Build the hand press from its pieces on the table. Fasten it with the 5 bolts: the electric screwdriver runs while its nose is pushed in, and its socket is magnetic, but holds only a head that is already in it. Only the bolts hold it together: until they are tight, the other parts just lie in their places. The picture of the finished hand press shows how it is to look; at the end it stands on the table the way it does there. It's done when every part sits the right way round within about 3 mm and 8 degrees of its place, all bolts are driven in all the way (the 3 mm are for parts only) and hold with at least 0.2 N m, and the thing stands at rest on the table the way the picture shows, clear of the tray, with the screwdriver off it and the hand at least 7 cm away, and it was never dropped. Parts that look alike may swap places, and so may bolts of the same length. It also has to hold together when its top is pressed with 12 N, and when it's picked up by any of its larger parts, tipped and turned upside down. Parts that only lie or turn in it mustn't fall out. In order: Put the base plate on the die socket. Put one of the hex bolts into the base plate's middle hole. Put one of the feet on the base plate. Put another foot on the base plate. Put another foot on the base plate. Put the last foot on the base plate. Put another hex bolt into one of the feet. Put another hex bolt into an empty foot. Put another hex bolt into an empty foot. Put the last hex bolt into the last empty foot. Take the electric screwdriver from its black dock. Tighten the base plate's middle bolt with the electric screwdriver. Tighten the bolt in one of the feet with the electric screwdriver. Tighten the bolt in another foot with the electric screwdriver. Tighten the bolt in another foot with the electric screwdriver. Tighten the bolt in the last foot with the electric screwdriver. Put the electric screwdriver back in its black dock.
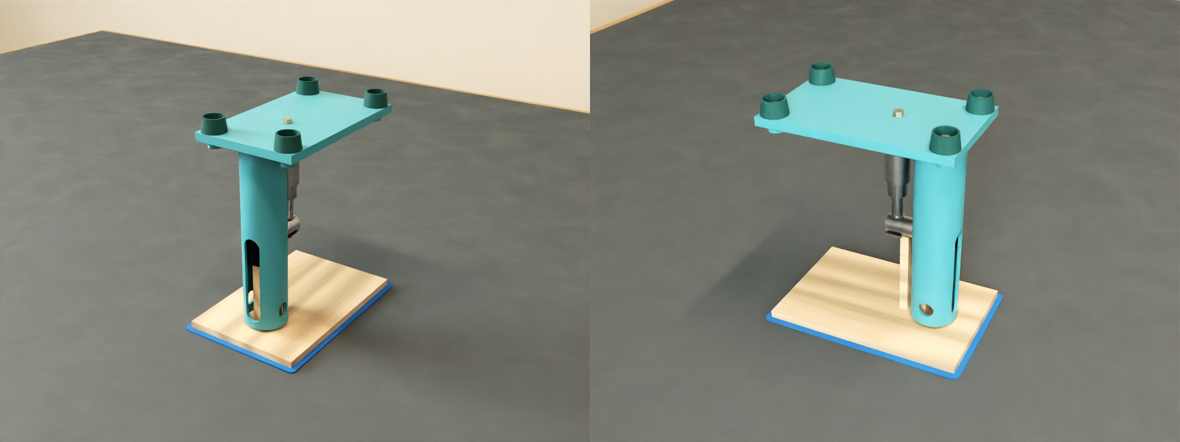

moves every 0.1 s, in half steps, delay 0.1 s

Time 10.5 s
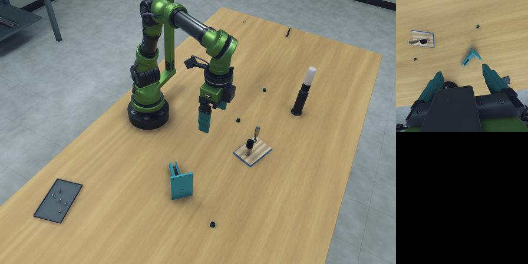C548 R517658410499600500451500413094e475614473

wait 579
R498504498
R498510496502504502500
R493522491504508503500
R488540485509514507500
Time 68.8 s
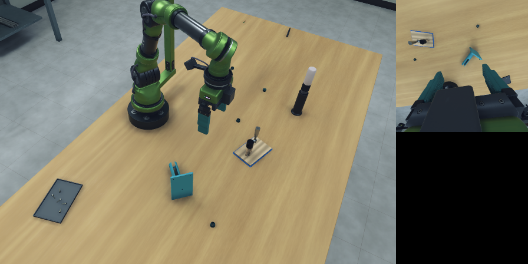C548 R516660409498600502449500414094e475615472

R484556482511520509500
R481568478513524510500
R479576474516526512500
R479580474518526514500
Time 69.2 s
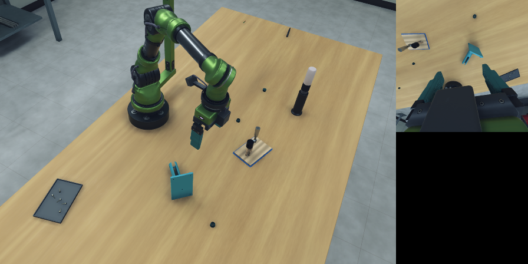C548 R512675404491599513435504424094e479619464

R479582474516528514500
R477582473516528512500
R476582471516528512500
R478582470516528512500
